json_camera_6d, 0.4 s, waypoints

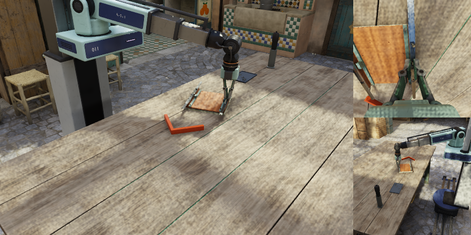R 230 -103 1304, 1 86 51, 95 16 -28, 6. Base. Camera 610, 0 -87 -50
{"arm": {"position": [0.230, -0.103, 1.304], "rotation": [0.326, -0.484, 0.812, 0.945, 0.161, -0.284], "gripper": 0.006}, "base": [0.000, 0.000, 0.000]}

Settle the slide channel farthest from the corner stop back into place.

{"arm": {"position": [0.231, -0.102, 1.304], "rotation": [0.326, -0.485, 0.812, 0.945, 0.159, -0.284], "gripper": 0.008}, "base": [0.000, 0.000, 0.000]}
